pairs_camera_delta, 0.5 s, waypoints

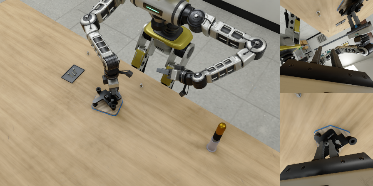R -135 -12 1442, -2 60 80, 22 79 -58, 15. L 105 -110 1388, -76 -26 60, -62 1 -78, 29. Base. Camera 1228, 2 -60 -80

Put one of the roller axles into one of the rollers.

R: position x=+0 y=+0 z=+0 rotation rx=-0.1 ry=+0.0 rz=+0.0 grip=+10 | L: rotation rx=+0.0 ry=+0.0 rz=+0.1 | base forward=+0 left=+0 turn_left=+0.0
